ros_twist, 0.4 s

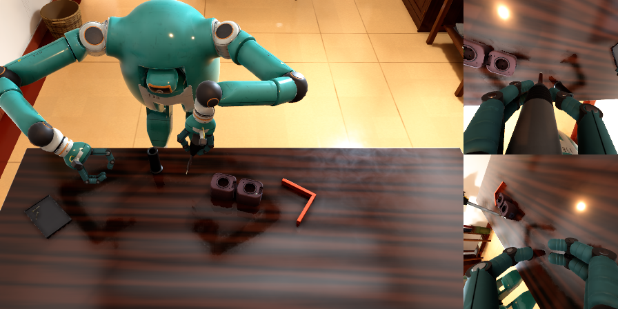R 498 -146 913, 6 70 -71, 55 -62 -57, 20, tips 0 -19 129, 12 18 131, -12 18 131. L 459 134 996, 0 -24 -97, 9 -97 23, 24, tips 0 20 145, 12 -19 147, -12 -22 147. Base. Camera 1255 255 1935, -64 0 -77, -1 100 1

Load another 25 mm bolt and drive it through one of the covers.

right_twist: {linear: {x: 0.000, y: 0.000, z: 0.000}, angular: {x: 0.00, y: 0.00, z: 0.00}}
right_gripper: {position: 0.020}
right_thumb: {thumb_x: 0.000, thumb_y: 0.000, thumb_z: 0.000}
right_index: {index_x: 0.000, index_y: 0.000, index_z: 0.000}
right_middle: {middle_x: 0.000, middle_y: 0.000, middle_z: 0.000}
left_twist: {linear: {x: -0.047, y: 0.144, z: -0.045}, angular: {x: 0.56, y: -0.01, z: 0.19}}
left_gripper: {position: 0.008}
left_thumb: {thumb_x: 0.000, thumb_y: 0.000, thumb_z: 0.000}
left_index: {index_x: 0.000, index_y: 0.000, index_z: 0.000}
left_middle: {middle_x: 0.000, middle_y: 0.000, middle_z: 0.000}
cmd_vel: {linear: {x: 0.000, y: 0.000}, angular: {z: 0.000}}
